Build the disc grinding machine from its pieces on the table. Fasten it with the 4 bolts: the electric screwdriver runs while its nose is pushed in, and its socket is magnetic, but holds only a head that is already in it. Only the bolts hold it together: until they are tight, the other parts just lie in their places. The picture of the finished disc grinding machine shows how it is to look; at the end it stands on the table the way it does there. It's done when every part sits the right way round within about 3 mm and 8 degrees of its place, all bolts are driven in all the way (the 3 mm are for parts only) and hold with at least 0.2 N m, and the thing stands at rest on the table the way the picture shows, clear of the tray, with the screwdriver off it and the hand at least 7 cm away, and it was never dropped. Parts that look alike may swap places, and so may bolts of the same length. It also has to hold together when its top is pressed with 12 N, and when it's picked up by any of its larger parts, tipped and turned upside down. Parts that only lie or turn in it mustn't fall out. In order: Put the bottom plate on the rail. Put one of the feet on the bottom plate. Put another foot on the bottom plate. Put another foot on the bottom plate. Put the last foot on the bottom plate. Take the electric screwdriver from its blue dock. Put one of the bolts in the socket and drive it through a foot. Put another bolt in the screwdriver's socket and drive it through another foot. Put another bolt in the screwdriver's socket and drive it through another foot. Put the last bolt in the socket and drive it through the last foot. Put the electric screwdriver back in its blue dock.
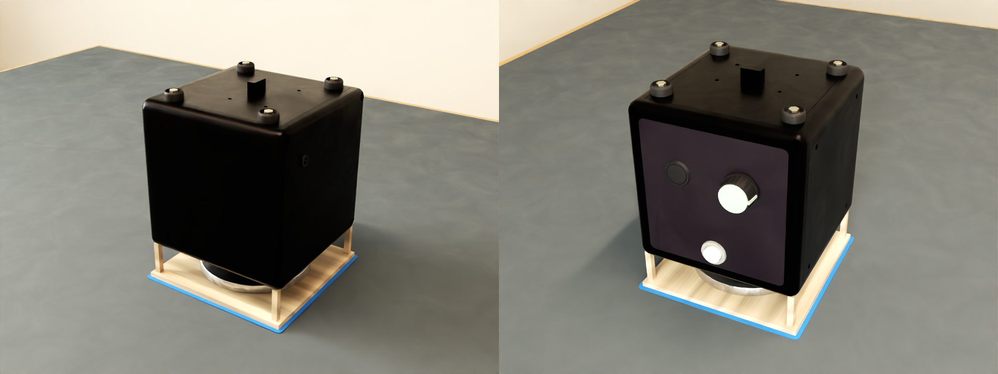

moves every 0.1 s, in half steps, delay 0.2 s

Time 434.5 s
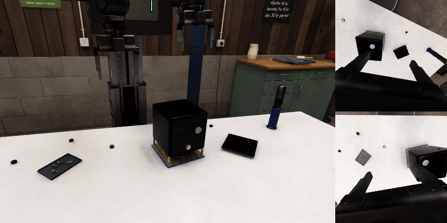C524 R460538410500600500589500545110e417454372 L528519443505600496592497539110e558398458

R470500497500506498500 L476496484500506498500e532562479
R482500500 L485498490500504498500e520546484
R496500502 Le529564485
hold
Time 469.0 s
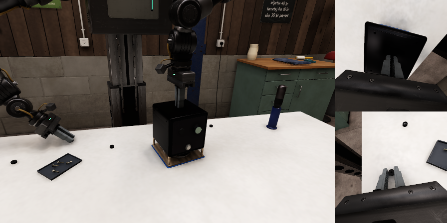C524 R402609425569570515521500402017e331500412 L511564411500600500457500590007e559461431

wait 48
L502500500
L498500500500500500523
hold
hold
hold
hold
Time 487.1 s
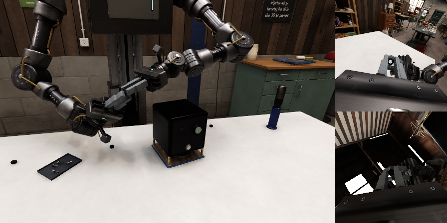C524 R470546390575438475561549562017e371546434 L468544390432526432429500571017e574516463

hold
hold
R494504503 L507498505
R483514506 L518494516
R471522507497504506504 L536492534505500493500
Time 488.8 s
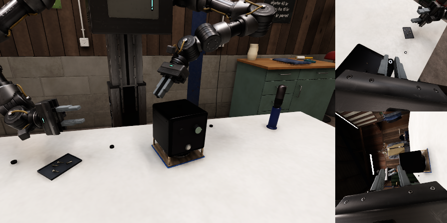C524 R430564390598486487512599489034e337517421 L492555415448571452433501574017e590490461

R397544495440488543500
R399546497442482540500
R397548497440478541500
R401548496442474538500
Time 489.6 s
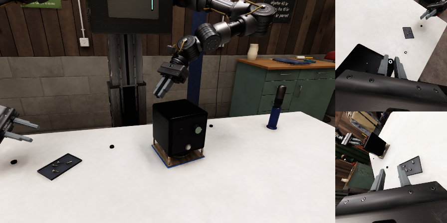C524 R391582388594535502481556419034e326494415 L492555415448571452433501574017e590490461

R432544501447454534500
R442542500451452533500
R454538501455450531500
R466534502466458524500
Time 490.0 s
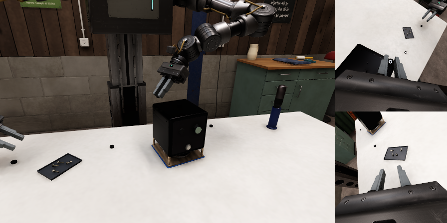C524 R376591388581557510498520402034e326488411 L492555415448571452433501574017e590490461

R480530502479472514500
R488524501
R496512500496496502500
hold
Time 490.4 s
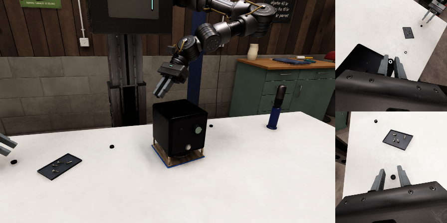C524 R370597388569570515521501402034e328485407 L492555415448571452433501574017e590490461

hold
hold
hold
hold
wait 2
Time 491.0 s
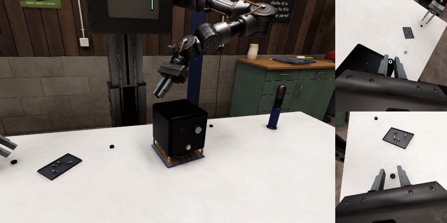C524 R370598388569571515521500402034e329486406 L492555415448571452433501574017e590490461

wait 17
R500508500 L500506500
R498522502 L500518500
R498536504 L502526500
R498542504 L502526500
R498540504 L502522498
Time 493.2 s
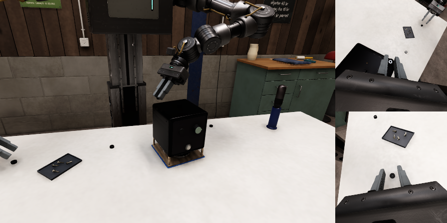C524 R369601388569571515521500402034e330488406 L492557415448571452433501574017e589491462

R498532502 L500520500
R500524502 L500514500
hold
hold
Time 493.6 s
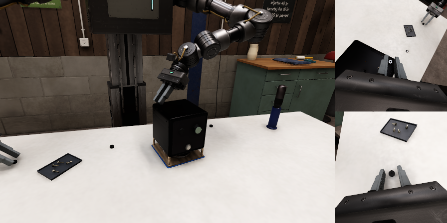C524 R369608389569571515521500402034e333495406 L492562414448571452433501574017e589495463

hold
R500500500500500500466
hold
hold
hold
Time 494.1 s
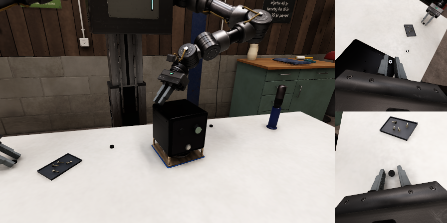C524 R369609389569571515521500402034e334497406 L492562414448570452433501574017e589496464

hold
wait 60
L500500500502500500515
L500500500502500500511
hold
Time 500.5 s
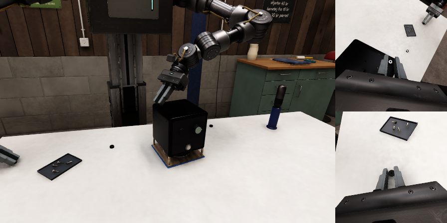C524 R369609389569571515521500402017e334497406 L492562414448570452433501574017e589496464

hold
R500498500 L500498500
R500488500 L500488500
R500474500502502500500 L500472500498500500506
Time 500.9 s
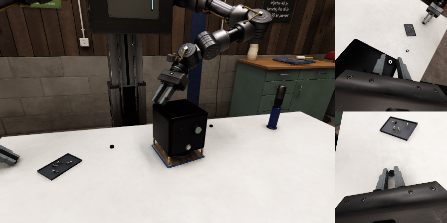C524 R369609389569571515521500402017e334497406 L492562415448571453433500574032e589495463

R508464499508510495500 L495450494491498509500
R518460500517520490500 L487432487482498518500
R534456500530534481500 L471424473473496529500
R548454499539546474500 L455424456466496536500
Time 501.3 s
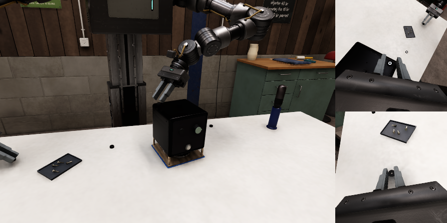C524 R370605389570570515519502402017e332493406 L492557414447569451433501574034e590493463

R560450500549550467500 L444442442464496540500
R570448499553548464500 L439458434464496540500e457586515
R582444499555544464500e494524523 L446478441471496531500
R591442501557540464500 L461492458482496518500
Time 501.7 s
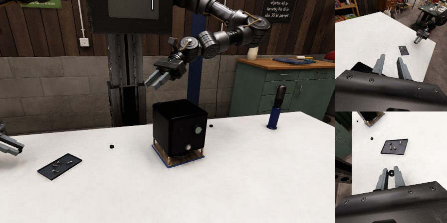C524 R378596389583556509494525403017e328494411 L484544407436545438431501572034e589503470

R599438502558536462500 L479500476491498509500
R603440503558532462500
R605440503558528462500 L498500500
R603444503556522460500
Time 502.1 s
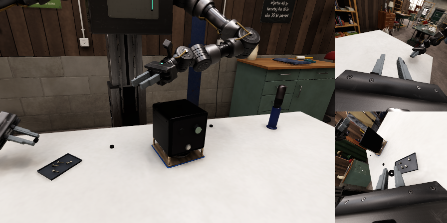C524 R395585389595532502480562424017e327498416 L476541398432527432429500571034e582513469

R605446503556518460500
R605446503556514460500
R605444501556512460500
R603446503556508460500 L500500500
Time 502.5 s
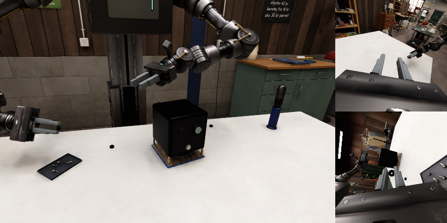C524 R415574389600508494491589456017e330507419 L476541398432526432429500571034e582513469

R603446503556504458500
R601448503556500456500
R599450502555496454500
R597452502557492450500
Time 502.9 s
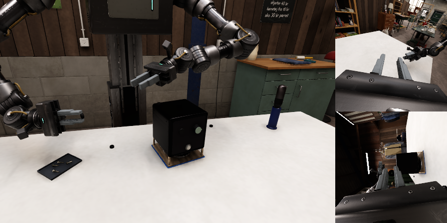C524 R435564390598484487515599492017e336518423 L475541398432526432429500571034e581513469

R593456502557488448500
R589460503557484448500e596580536
R578462500553482448500
R564466497547480451500
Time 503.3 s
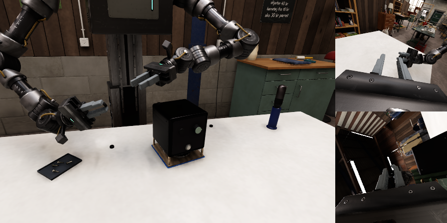C524 R454554390589460481545584530017e350534429 L475541397432526432429500571034e582513469

R548472497532484464500
R536478496518490480500
R522486496
hold
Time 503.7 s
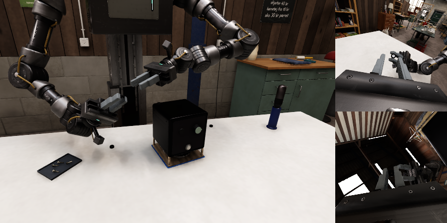C524 R467548390576440475561553559017e368546437 L476541398432526432429500571034e582513469

hold
hold
hold
hold
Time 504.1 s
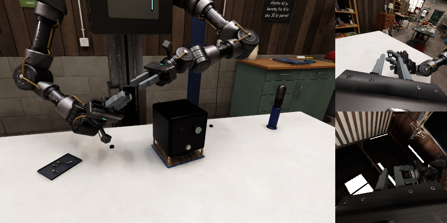C524 R470546389575439475561549561017e371547437 L475541397432526432429500571034e582513469

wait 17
L498500496
L489504489
L478508478
L469512471
L467510469
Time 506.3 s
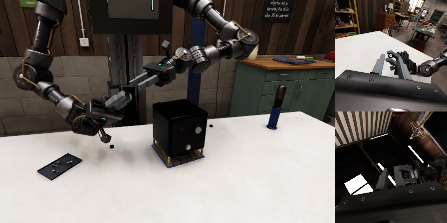C524 R470546389575439475561550561017e371547437 L474541396432526432429500571034e581513468

L473508475
L482506484
L493504493
hold
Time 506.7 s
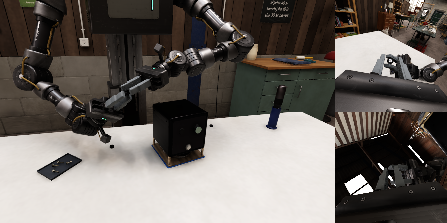C524 R470546389575439475561550561017e371547437 L469543391432526432429500571034e575515464

hold
L500500500500500500466
hold
hold
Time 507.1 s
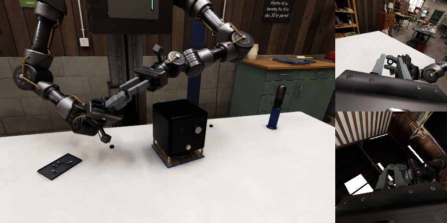C524 R470546389575439475561550561017e371547437 L468544390432526432429500571034e574516463

hold
hold
hold
hold
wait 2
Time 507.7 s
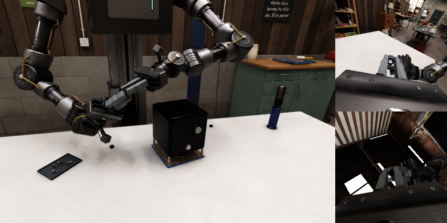C524 R470546389575439475561550561017e371547437 L468544390432526432429500571017e574516463

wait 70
R500500500500500500514
R502500500500500500513
hold
R500498502
R498500502500500500504 L502498500
R488508505 L511496511
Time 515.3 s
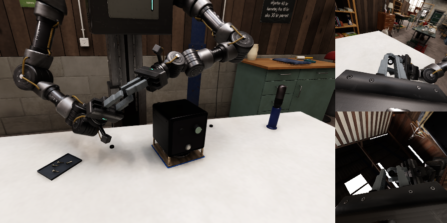C524 R470546389575439475561550561030e371547436 L468544390432526432429500571017e574516463

R477520508498502502500 L527492523500500498500
R471526511493508511500 L553492545507500491500
R469526513484514522500 L575492561514502484500
R471528515472524537500 L588496571518502480500e582426538
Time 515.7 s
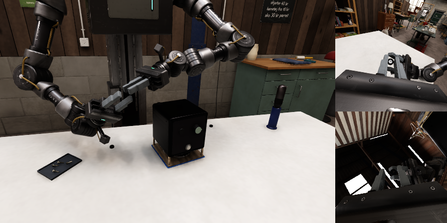C524 R468548390575439474562550561034e370547438 L470543392432526432429500571017e576515465

R471532515463530550500 L594502573520504480500
R472536517456530557500 L594508571520504482500
R472538519454526559500 L596512568520502482500
R474542525450522560500 L598520568518502480500
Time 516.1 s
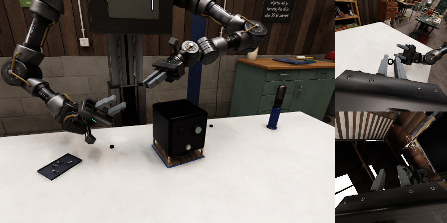C524 R463553393583452472556572542034e359541435 L486542405435540436430501571017e590503472

R474542525448518560500 L597526566520504480500e552434559
R477544527448514560500 L593538565522504478500
R477546527448510560500 L587546559524504475500
R479550528448504560500 L561548544520502480500
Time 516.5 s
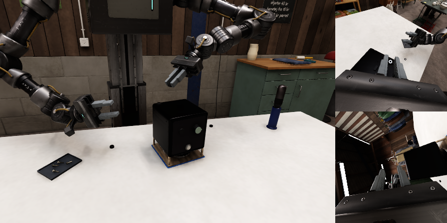C524 R458561397593477470526596507034e347532430 L504546418440556443431501573017e602491484

R479550528446498560500 L537540524515502486500
R481552528448494560500e479466476 L515526510
R481552528448490560500
R485552528448484560500
